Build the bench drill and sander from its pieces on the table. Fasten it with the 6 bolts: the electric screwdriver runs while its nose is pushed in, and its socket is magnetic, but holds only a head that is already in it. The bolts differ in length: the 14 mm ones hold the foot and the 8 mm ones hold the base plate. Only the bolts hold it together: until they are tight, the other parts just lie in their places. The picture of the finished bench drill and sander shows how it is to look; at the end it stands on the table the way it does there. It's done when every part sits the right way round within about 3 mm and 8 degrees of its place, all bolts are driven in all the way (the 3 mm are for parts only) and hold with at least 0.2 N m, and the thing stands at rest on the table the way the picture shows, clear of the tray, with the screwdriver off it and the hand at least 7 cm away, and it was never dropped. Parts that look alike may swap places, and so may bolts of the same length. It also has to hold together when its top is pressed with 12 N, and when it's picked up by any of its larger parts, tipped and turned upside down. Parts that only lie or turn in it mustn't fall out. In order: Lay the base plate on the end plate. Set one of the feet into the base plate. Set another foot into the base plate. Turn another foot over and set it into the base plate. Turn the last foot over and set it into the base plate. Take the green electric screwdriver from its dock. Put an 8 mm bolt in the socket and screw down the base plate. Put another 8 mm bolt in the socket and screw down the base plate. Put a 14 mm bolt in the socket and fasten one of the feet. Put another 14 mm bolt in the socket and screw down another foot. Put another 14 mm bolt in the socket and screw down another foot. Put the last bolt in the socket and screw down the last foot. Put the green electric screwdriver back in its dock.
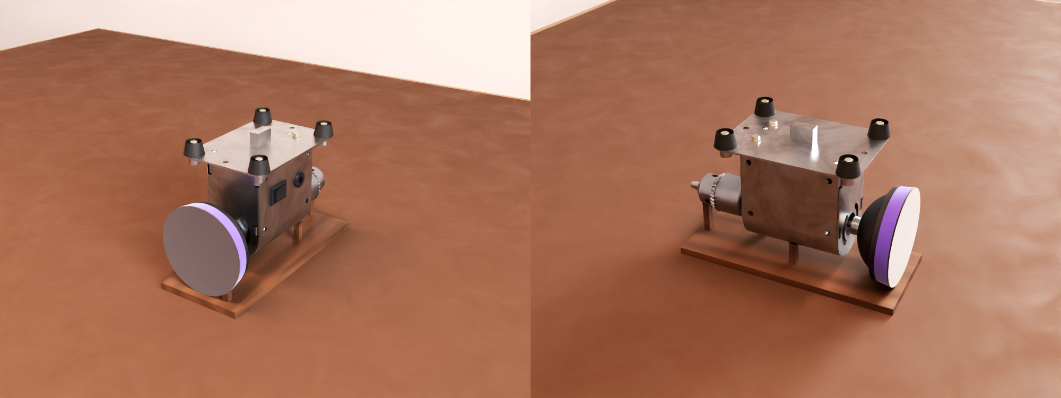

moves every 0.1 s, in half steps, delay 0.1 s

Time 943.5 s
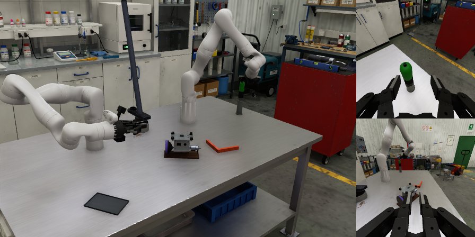C522 R465643581577509564564500423016e340604565 L620644787506556582600500492062e563540732

hold
hold
hold
hold
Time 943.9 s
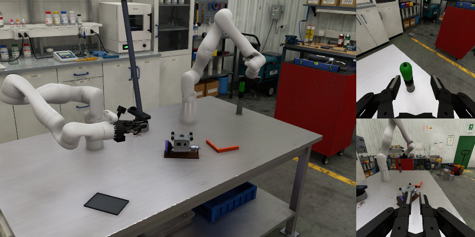C522 R465643581577509564564500423016e340604565 L620644787506556582600500492062e563540732

hold
hold
hold
hold
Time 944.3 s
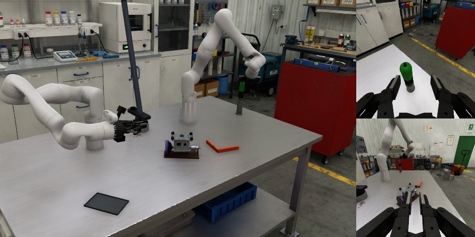C522 R465643581577509564564500423016e340604565 L620644787506556582600500492062e563540732

done
